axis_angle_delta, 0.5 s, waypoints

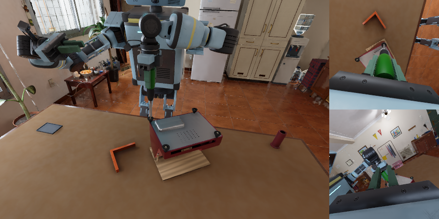R 550 -141 521, 2 99 10, 94 2 -34, 18. L 473 87 382, 1 0 -100, -99 17 -1, 38. Base. Camera 1050 252 649, -82 -15 -55, -20 98 3

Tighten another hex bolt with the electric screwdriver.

right position: 0.0 0.0 0.0
left position: 0.0 0.0 0.1; rotation: -0.86 0.37 0.35 0.1; gripper: 0.0
